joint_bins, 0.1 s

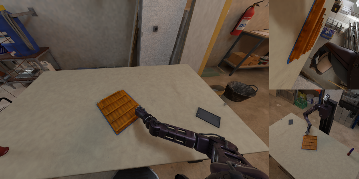R joints 25 43 -67 113 -31 -42 3, 492 -88 68, 88 -27 -38, 29 96 -1, 0, tips 15 34 90, 16 45 91, 5 37 56, -8 35 49, -18 34 45. Torso joints 667. Base. Head -5 45. Camera 131 -10 630, 70 -6 -71, -9 -100 0

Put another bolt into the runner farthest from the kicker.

127 127 128 126 125 128 127 0 128 128 128 128 128 128 128 128 128 128 128 128 128 128 128 128 128 128 128 128 128
